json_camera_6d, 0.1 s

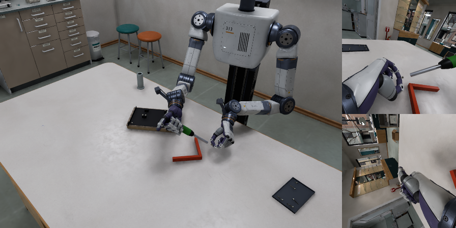R 23 40 1004, 35 16 -92, -52 85 -5, 0, tips 54 100 78, 23 34 62, 5 30 65, -11 33 71, -28 43 75. L 184 147 1161, -71 71 2, -39 -42 82, 0, tips 19 -40 106, 20 -53 108, 7 -45 62, -10 -43 56, -22 -42 51. Base. Camera 856, 0 -81 -59
{"right": {"position": [0.023, 0.040, 1.004], "rotation": [-0.781, -0.497, -0.379, -0.520, 0.853, -0.046], "gripper": 0.000, "thumb": [0.054, 0.100, 0.078], "index": [0.023, 0.034, 0.062], "middle": [0.005, 0.030, 0.065], "ring": [-0.011, 0.033, 0.071], "little": [-0.028, 0.043, 0.075]}, "left": {"position": [0.184, 0.147, 1.161], "rotation": [-0.585, -0.574, -0.573, -0.394, -0.415, 0.820], "gripper": 0.000, "thumb": [0.019, -0.040, 0.106], "index": [0.020, -0.053, 0.108], "middle": [0.007, -0.045, 0.062], "ring": [-0.010, -0.043, 0.056], "little": [-0.022, -0.042, 0.051]}, "base": [0.000, 0.000, 0.000]}

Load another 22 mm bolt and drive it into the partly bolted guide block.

{"right": {"position": [0.023, 0.040, 1.003], "rotation": [-0.782, -0.494, -0.380, -0.519, 0.854, -0.042], "gripper": 0.000, "thumb": [0.054, 0.100, 0.078], "index": [0.022, 0.035, 0.061], "middle": [0.005, 0.032, 0.061], "ring": [-0.011, 0.034, 0.068], "little": [-0.028, 0.042, 0.074]}, "left": {"position": [0.183, 0.146, 1.160], "rotation": [-0.583, -0.573, -0.576, -0.410, -0.404, 0.818], "gripper": 0.000, "thumb": [0.020, -0.044, 0.104], "index": [0.020, -0.049, 0.106], "middle": [0.007, -0.045, 0.062], "ring": [-0.010, -0.043, 0.056], "little": [-0.021, -0.042, 0.051]}, "base": [0.000, 0.000, 0.000]}
